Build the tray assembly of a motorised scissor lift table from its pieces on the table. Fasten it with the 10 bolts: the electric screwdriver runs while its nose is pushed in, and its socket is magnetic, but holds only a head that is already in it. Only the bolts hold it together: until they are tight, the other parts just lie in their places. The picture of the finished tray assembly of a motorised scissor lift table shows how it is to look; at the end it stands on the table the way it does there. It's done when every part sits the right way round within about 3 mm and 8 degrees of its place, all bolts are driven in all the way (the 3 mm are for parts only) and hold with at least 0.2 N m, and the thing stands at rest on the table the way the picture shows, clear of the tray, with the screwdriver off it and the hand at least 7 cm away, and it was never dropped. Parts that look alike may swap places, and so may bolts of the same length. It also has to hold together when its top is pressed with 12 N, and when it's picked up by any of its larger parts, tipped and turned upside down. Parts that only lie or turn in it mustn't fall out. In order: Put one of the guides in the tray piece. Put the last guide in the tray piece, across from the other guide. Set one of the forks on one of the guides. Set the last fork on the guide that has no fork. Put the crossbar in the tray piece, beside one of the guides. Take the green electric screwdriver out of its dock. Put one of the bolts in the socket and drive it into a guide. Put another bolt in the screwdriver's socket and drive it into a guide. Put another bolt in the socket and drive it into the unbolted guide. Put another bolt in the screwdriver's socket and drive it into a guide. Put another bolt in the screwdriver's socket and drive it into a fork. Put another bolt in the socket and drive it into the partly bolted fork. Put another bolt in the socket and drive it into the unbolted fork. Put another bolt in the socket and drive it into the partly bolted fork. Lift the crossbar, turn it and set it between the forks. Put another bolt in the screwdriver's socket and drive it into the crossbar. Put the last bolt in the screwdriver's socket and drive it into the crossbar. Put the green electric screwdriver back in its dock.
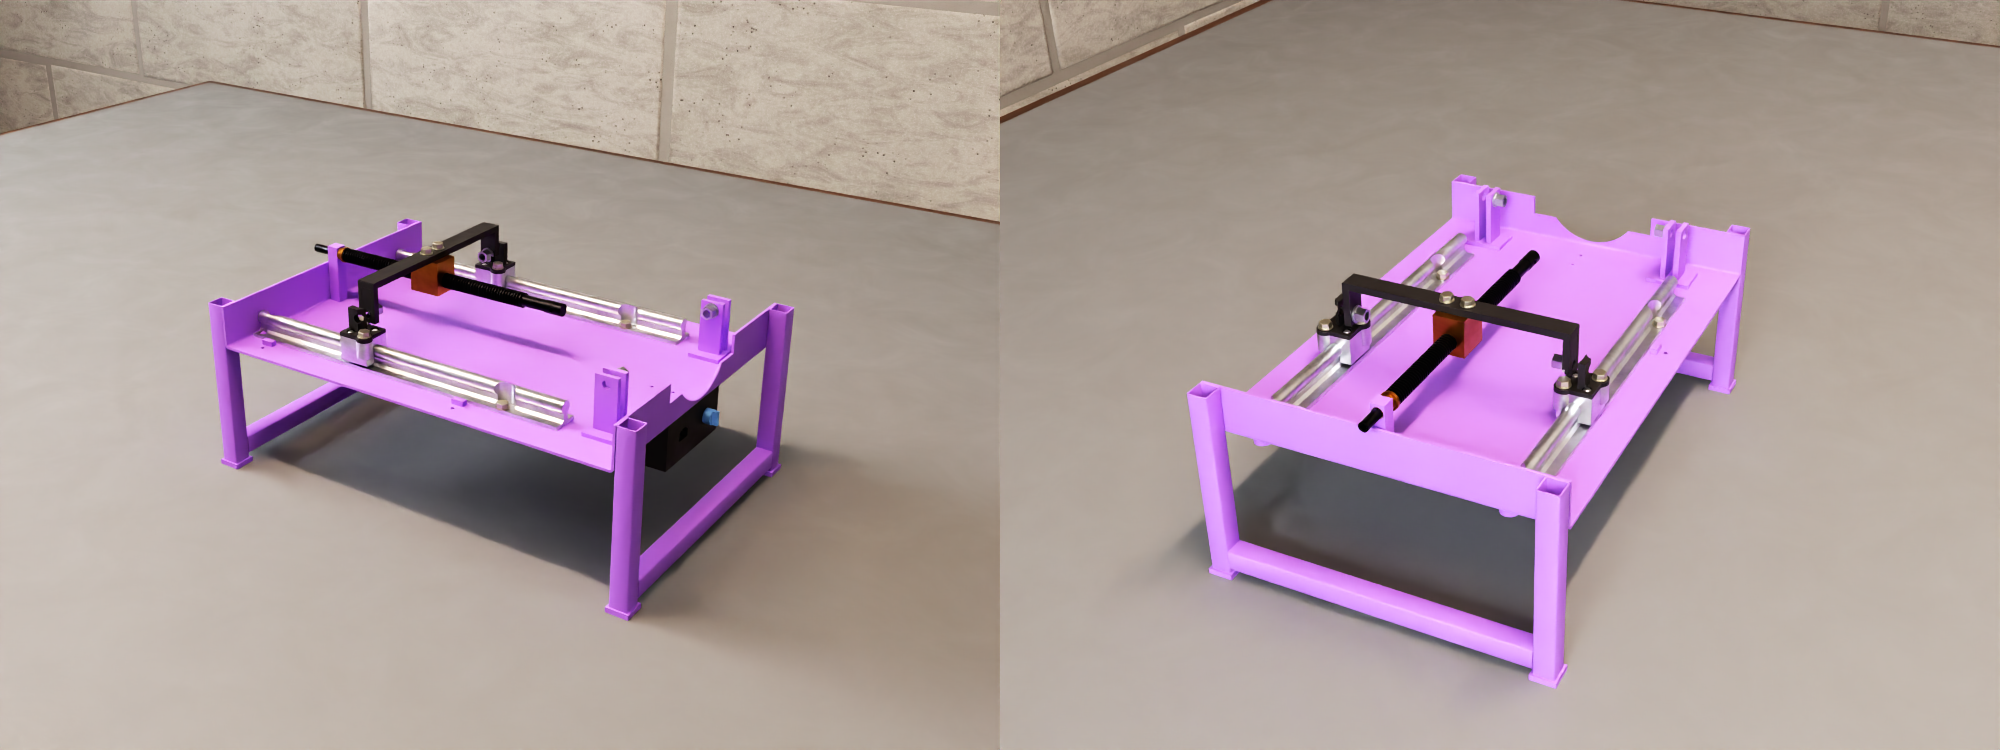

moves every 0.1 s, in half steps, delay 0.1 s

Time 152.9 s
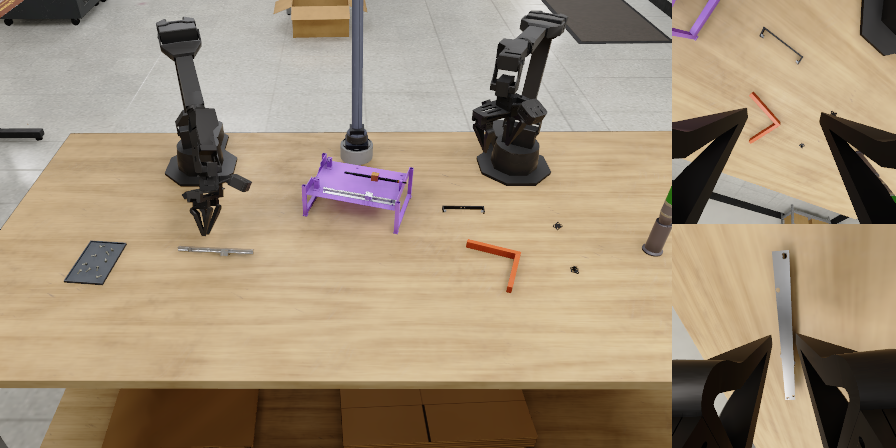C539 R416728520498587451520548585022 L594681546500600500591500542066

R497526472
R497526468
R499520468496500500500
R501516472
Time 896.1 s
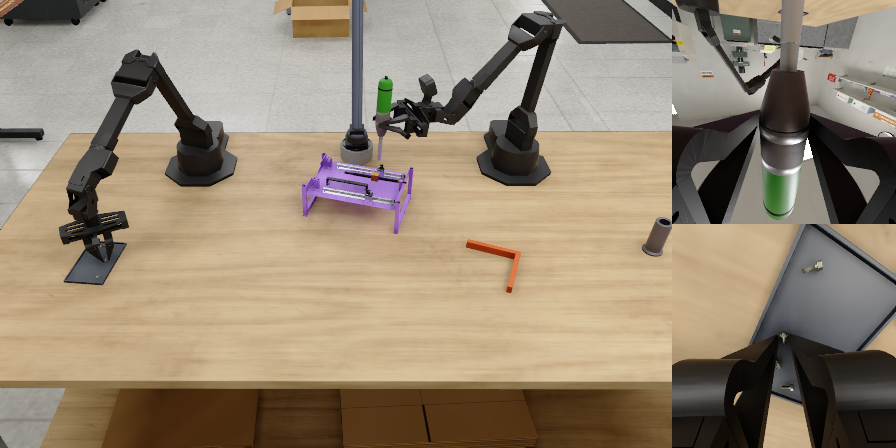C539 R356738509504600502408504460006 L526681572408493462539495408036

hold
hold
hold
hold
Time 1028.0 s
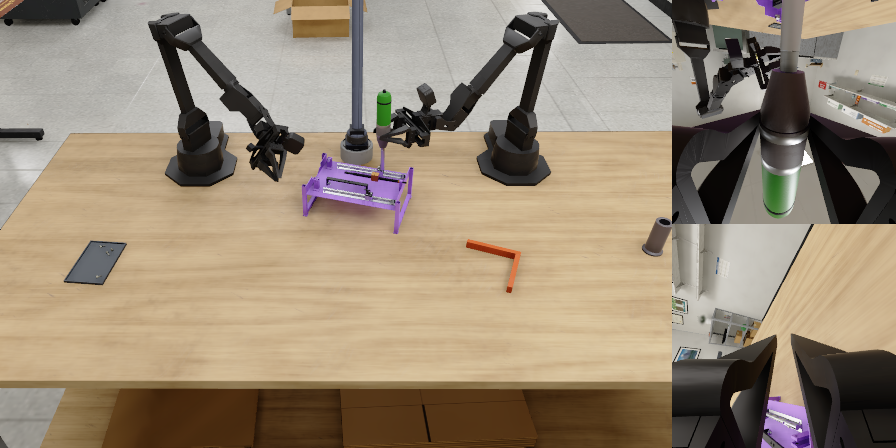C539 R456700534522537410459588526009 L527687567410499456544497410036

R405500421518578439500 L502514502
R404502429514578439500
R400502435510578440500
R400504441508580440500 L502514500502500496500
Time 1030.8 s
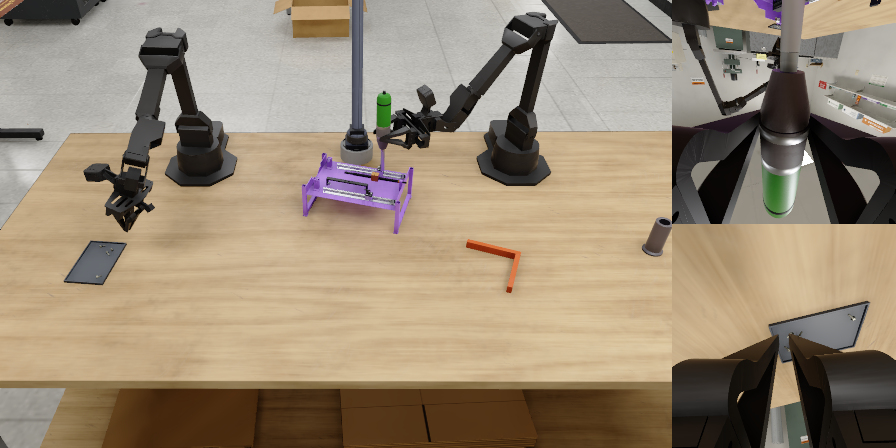C539 R367723520474597502460491409009 L527688567410498457544496410036

R456500492485588468500
R458496489485584468500
R462498487487574472500
R466502487487564476500
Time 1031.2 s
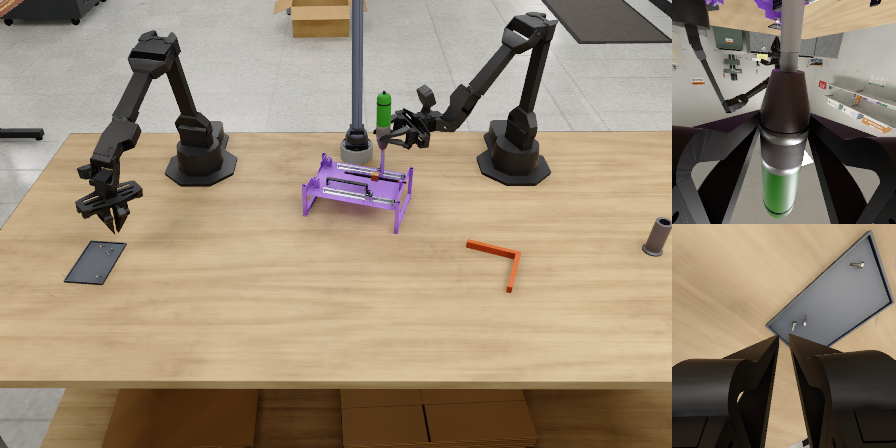C539 R360725519493600504421497439009 L527688567410498457544496410036

R474518489491550482500
R482538493494538486500
R488546492496524490500
R494544494
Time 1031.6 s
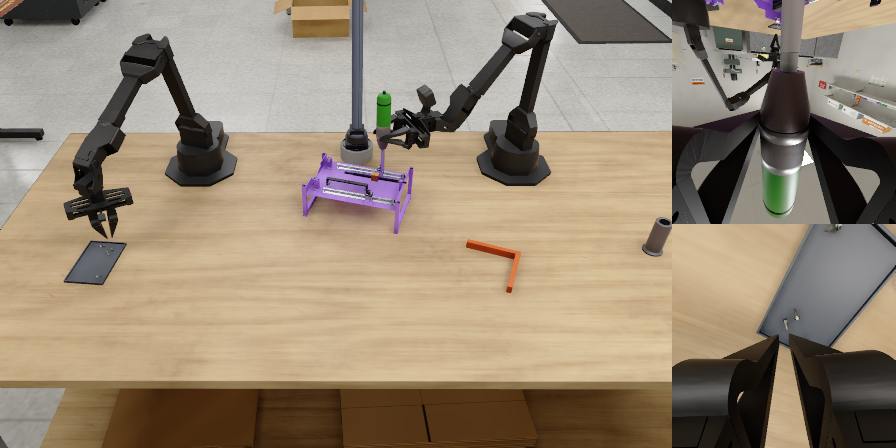C539 R357729519502600502409503458009 L527688567410498457544496410036

R498532498
hold
R498500496496502502500
R498488492
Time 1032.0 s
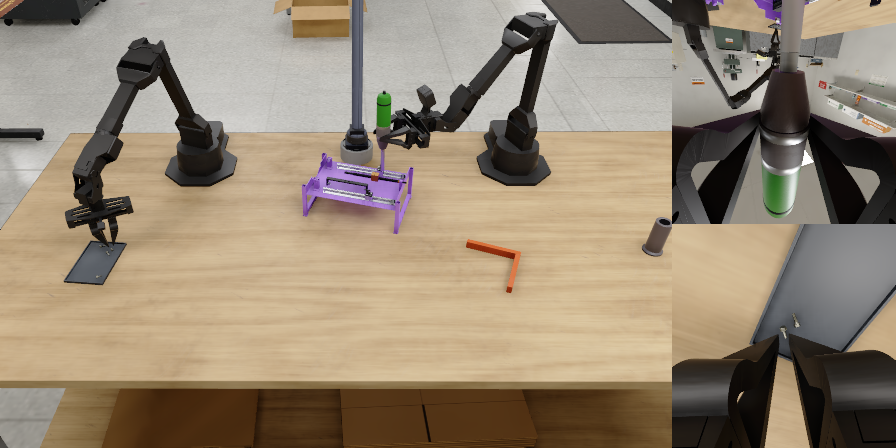C539 R357734519504600502408504461009 L527688567410498457544496410036

R498486492494500502500
R498484492
hold
hold
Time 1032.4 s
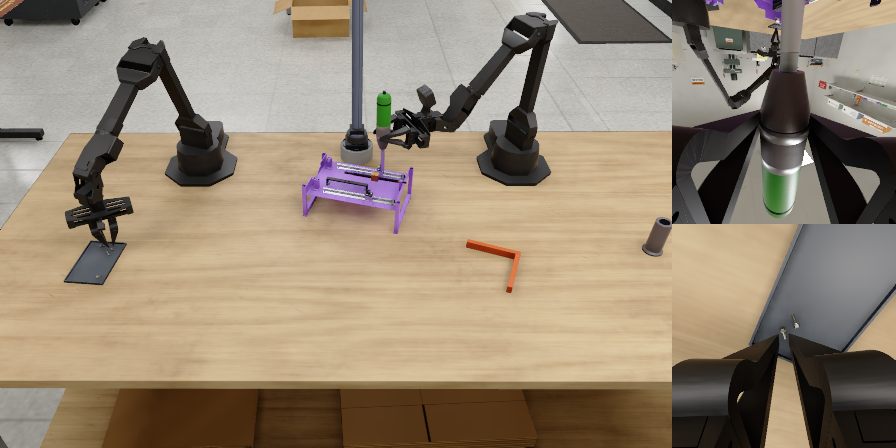C539 R357735519504600501408504461009 L527688567410498457544496410036

hold
hold
hold
hold
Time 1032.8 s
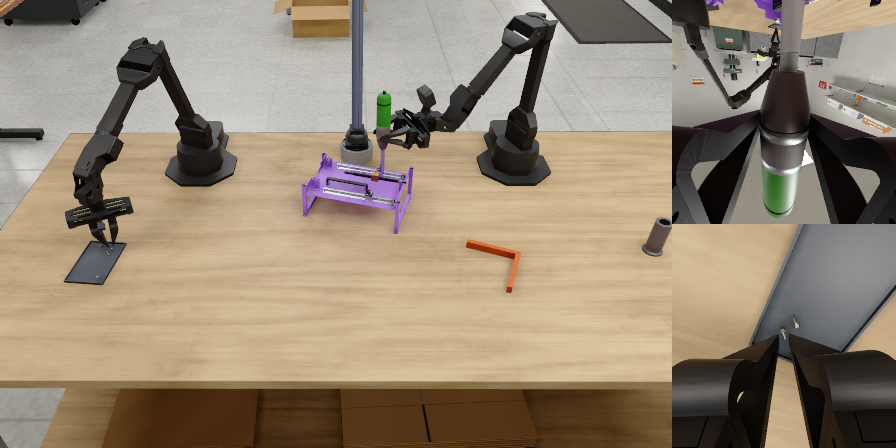C539 R357735519504600501408504461009 L527688567410498457544496410036

hold
hold
hold
hold
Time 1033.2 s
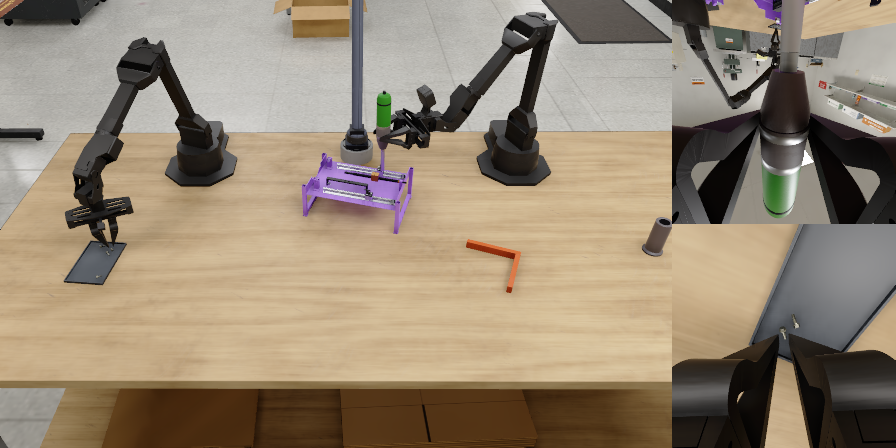C539 R357735519504600501408504461009 L527688567410498457544496410036

hold
hold
hold
hold
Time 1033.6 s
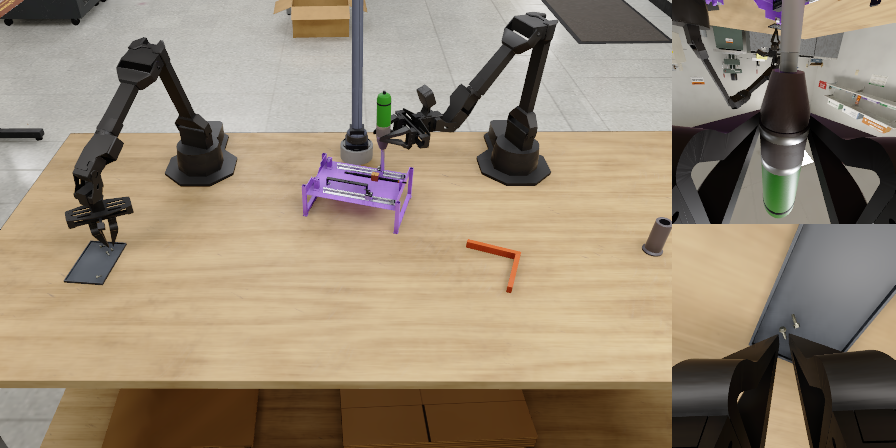C539 R357735519504600501408504461009 L527688567410498457543496410036

hold
hold
hold
hold
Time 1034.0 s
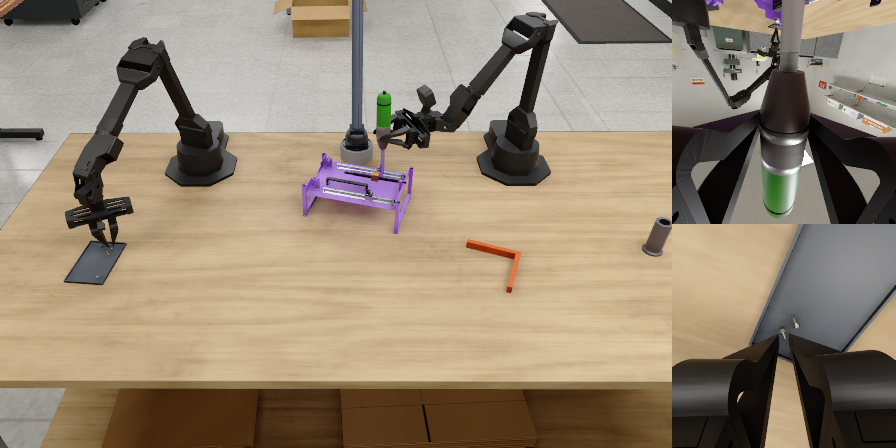C539 R357735519504600501408504461009 L527688567410498457543496410036

hold
hold
hold
hold
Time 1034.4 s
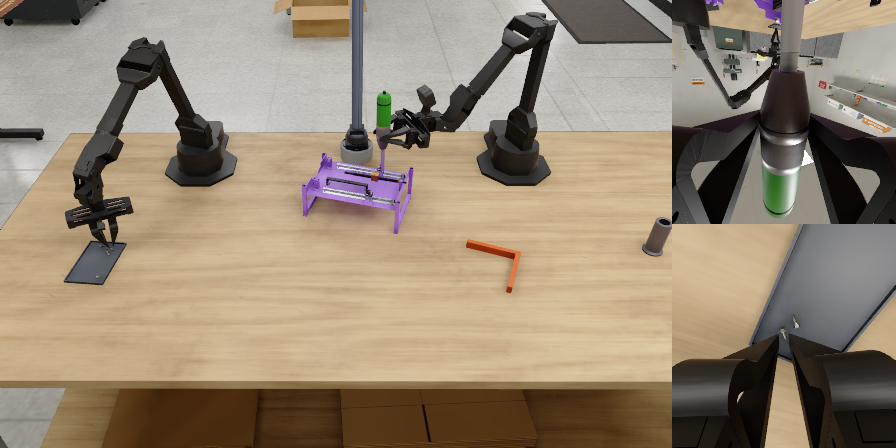C539 R357735519504600501408504461009 L527688567410498457543496410036

hold
hold
hold
hold
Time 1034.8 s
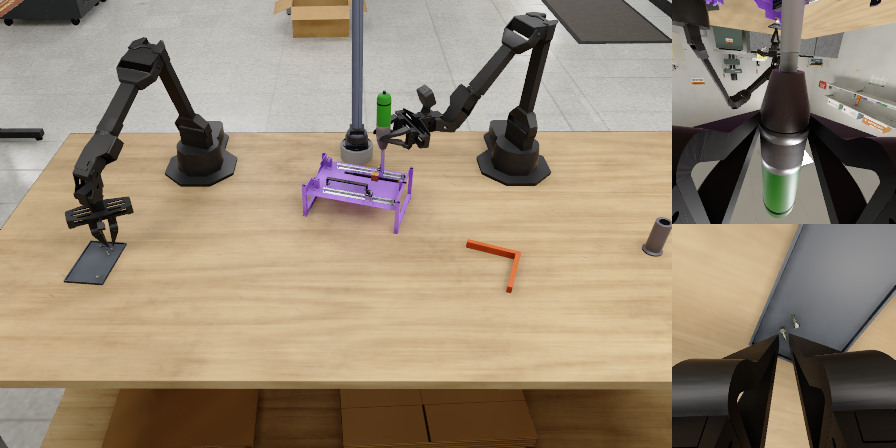C539 R357735519504600501408504461009 L527688567410498457543496410036

hold
hold
hold
hold
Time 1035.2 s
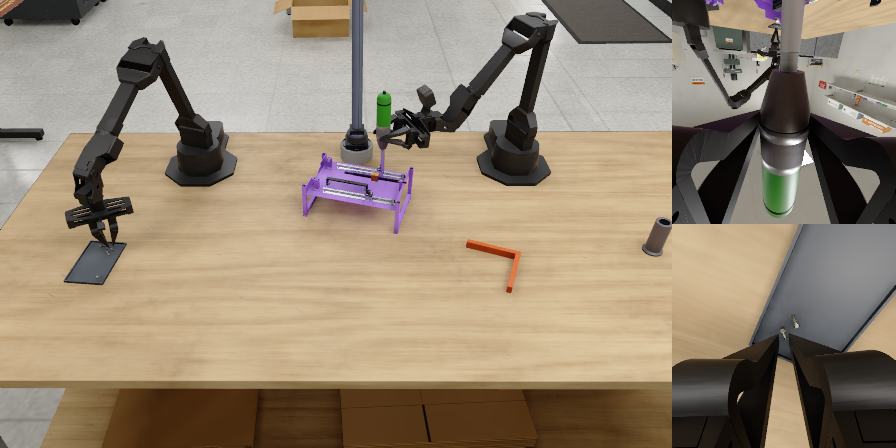C539 R357735519504600501408504461009 L527688567410498457543496410036

hold
hold
hold
hold
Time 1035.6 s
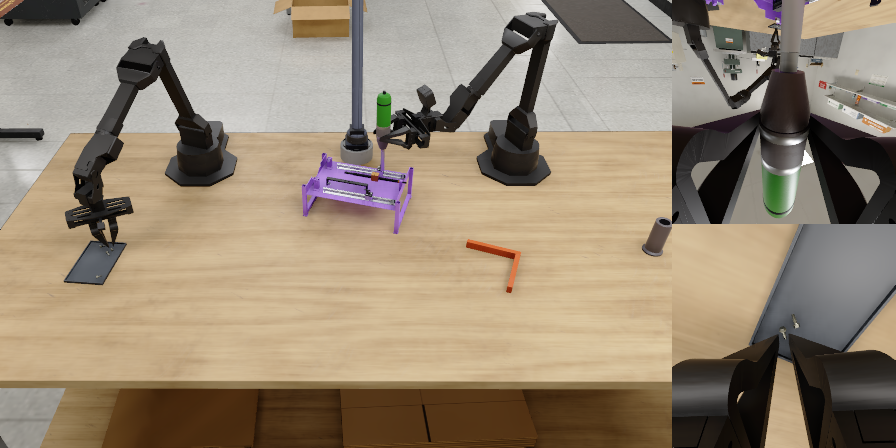C539 R357735519504600501408504461009 L527688567410498457543496410036

hold
hold
hold
hold
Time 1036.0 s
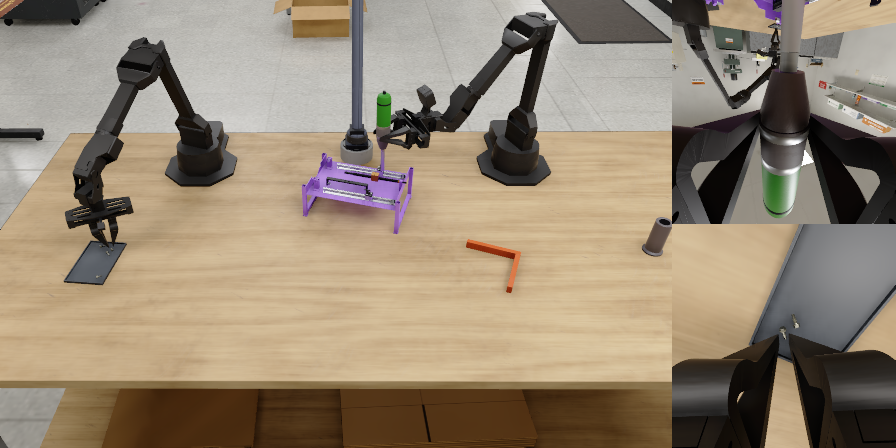C539 R357735519504600501408504461009 L527688567410498457543496410036

hold
hold
hold
hold
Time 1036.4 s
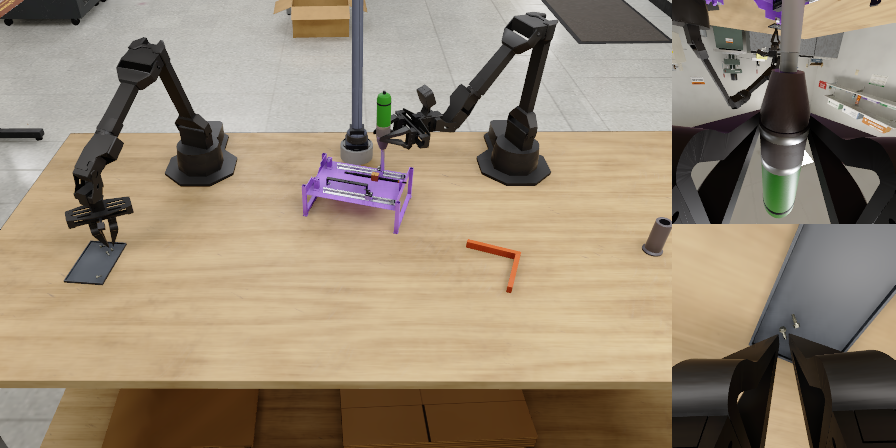C539 R357735519504600501408504461009 L527688567410498457543496410036

hold
hold
hold
hold
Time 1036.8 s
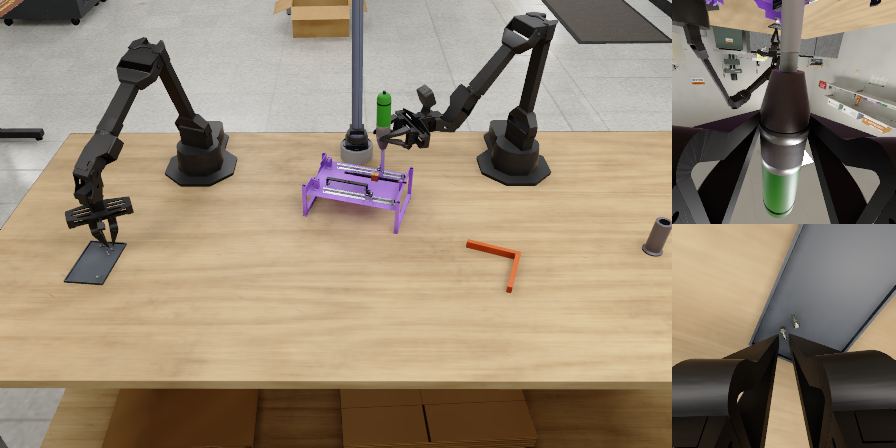C539 R357735519504600501408504461009 L527688567410498457543496410036

hold
hold
hold
hold
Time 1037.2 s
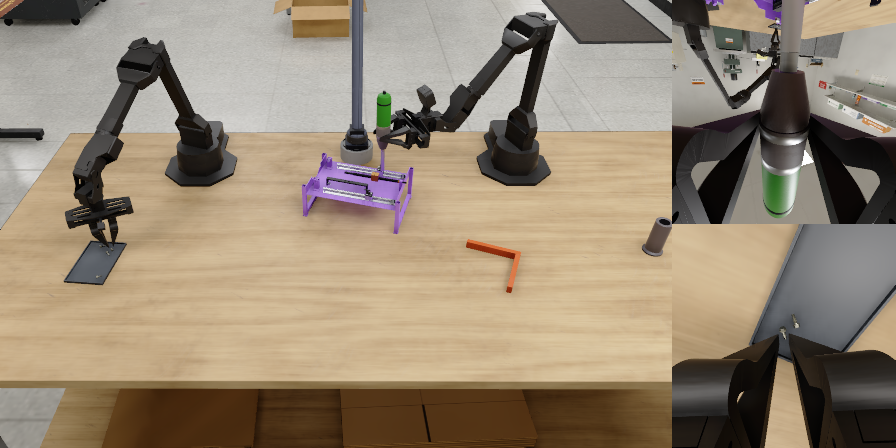C539 R357735519504600501408504461009 L527688567410498457543496410036

hold
hold
hold
hold
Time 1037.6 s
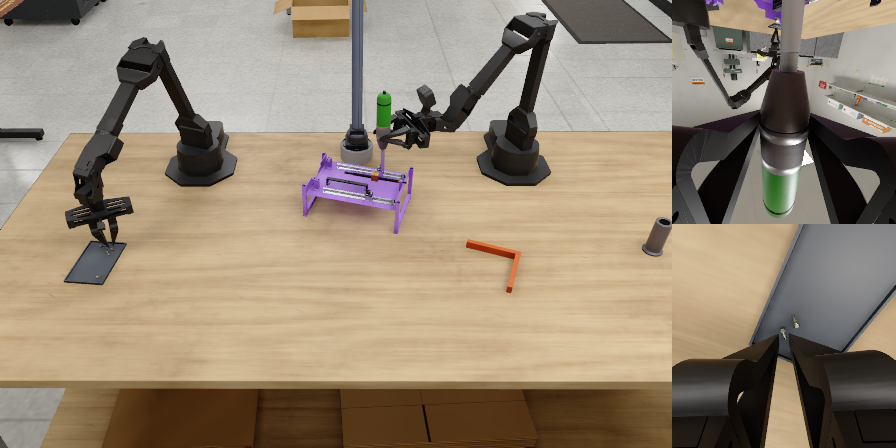C539 R357735519504600501408504461009 L527688567410498457543496410036

hold
hold
hold
hold
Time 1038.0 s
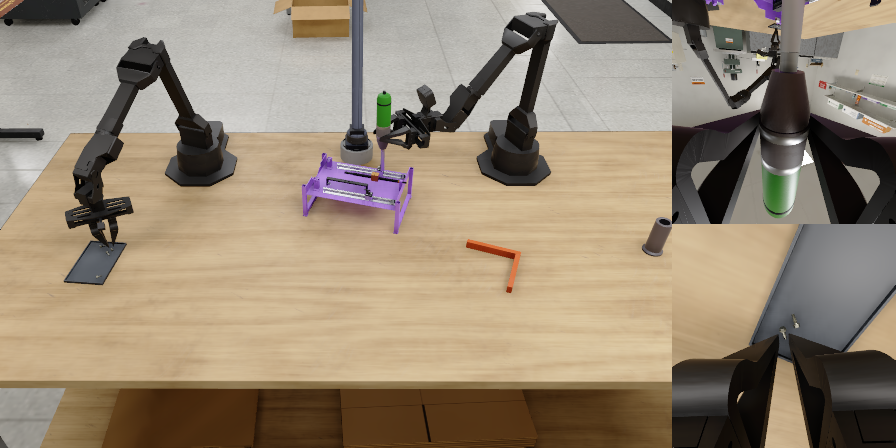C539 R357735519504600501408504461009 L527688567410498457543496410036

hold
hold
hold
hold
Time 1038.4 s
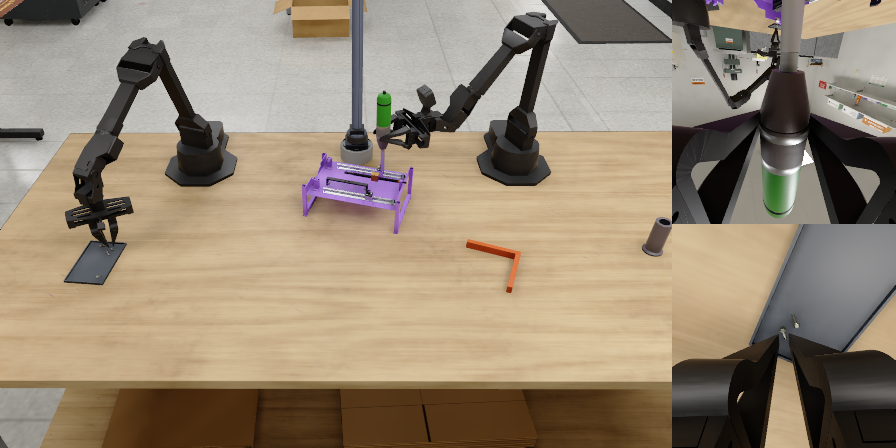C539 R357735519504600501408504461009 L527688567410498457543496410036

hold
hold
hold
hold
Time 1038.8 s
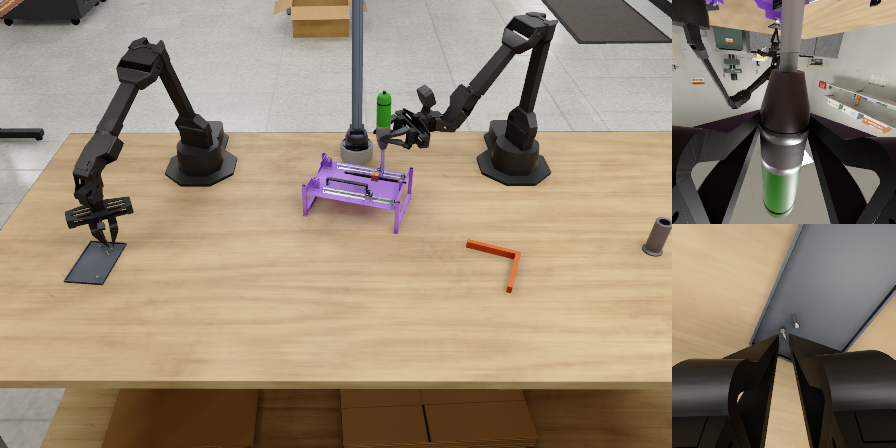C539 R357735519504600501408504461009 L527688567410498457543496410036

hold
hold
hold
hold
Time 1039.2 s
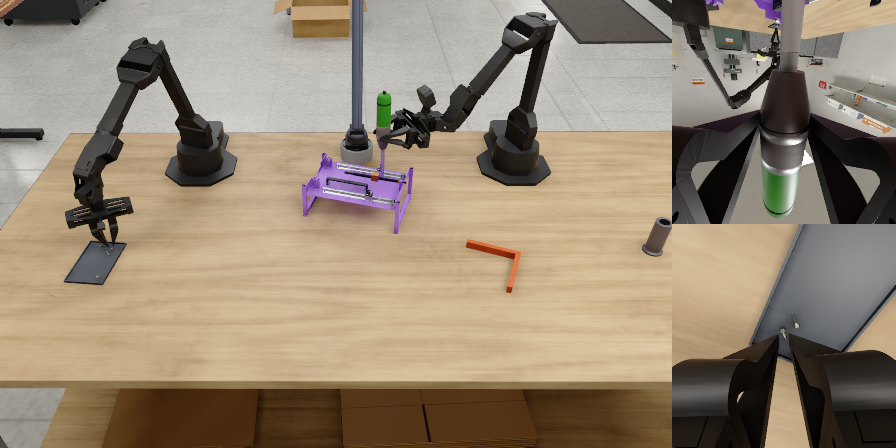C539 R357735519504600501408504461009 L527688567410498457543496410036

hold
hold
hold
hold
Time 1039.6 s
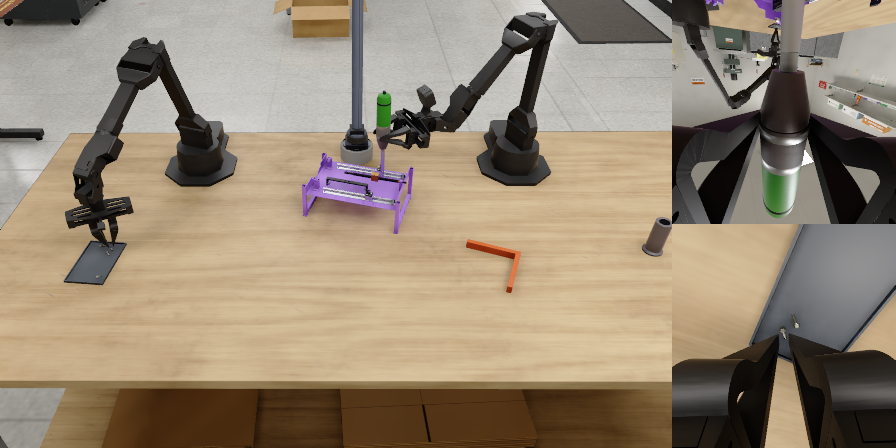C539 R357735519504600501408504461009 L527688567410498457543496410036

hold
hold
hold
hold
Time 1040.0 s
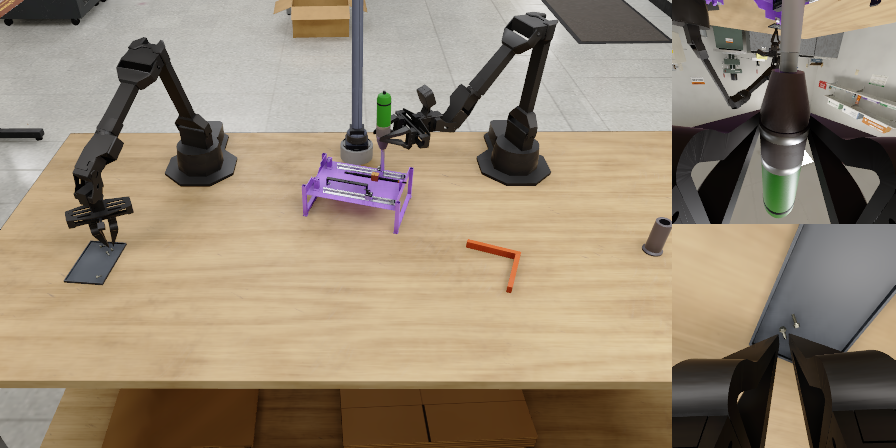C539 R357735519504600501408504461009 L527688567410498457543496410036

hold
hold
hold
hold
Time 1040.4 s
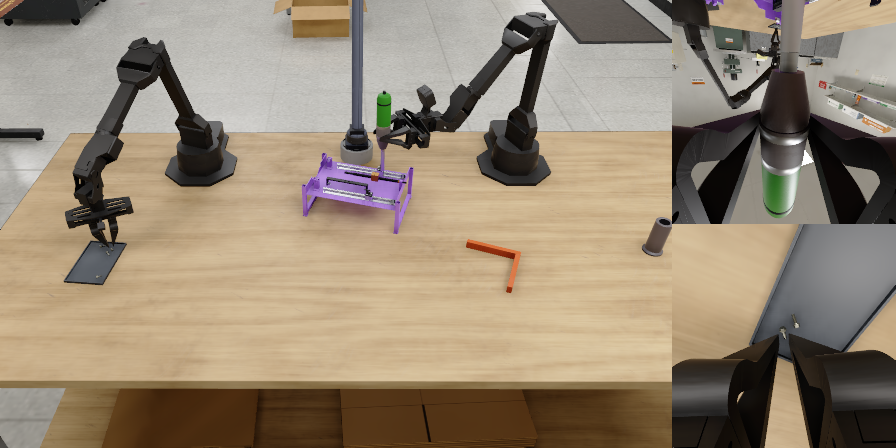C539 R357735519504600501408504461009 L527688567410498457543496410036

hold
hold
hold
hold
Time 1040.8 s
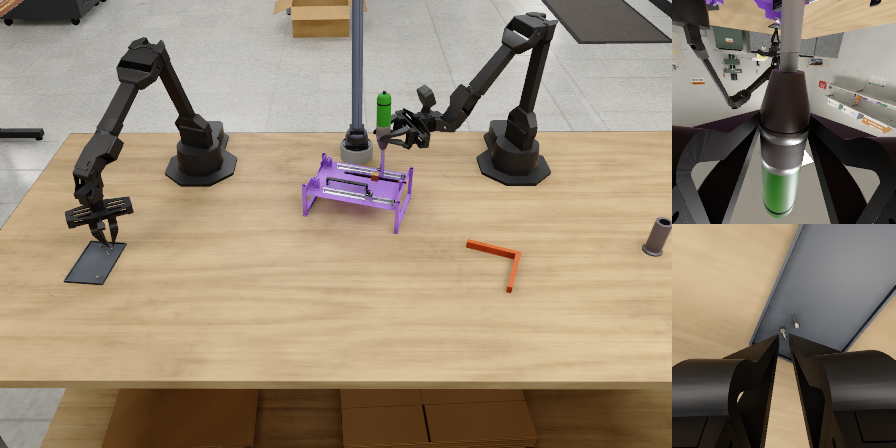C539 R357735519504600501408504461009 L527688567410498457543496410036

hold
hold
hold
hold
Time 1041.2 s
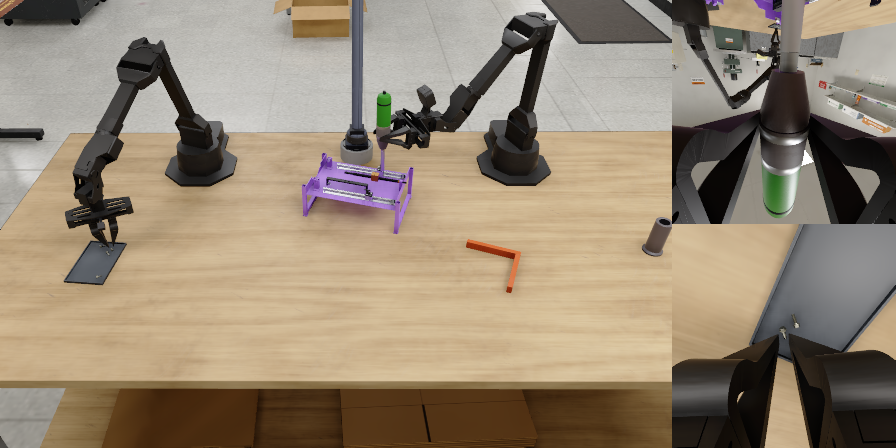C539 R357735519504600501408504461009 L527688567410498457543496410036

hold
hold
hold
hold
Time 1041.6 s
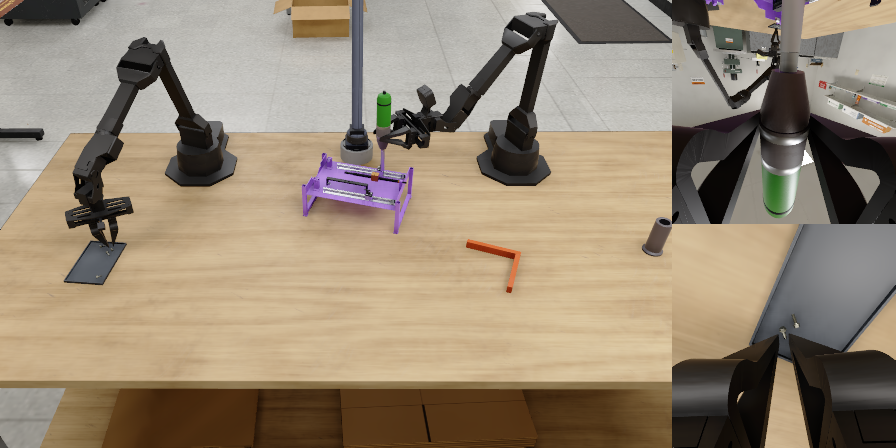C539 R357735519504600501408504461009 L527688567410498457543496410036

hold
hold
hold
hold
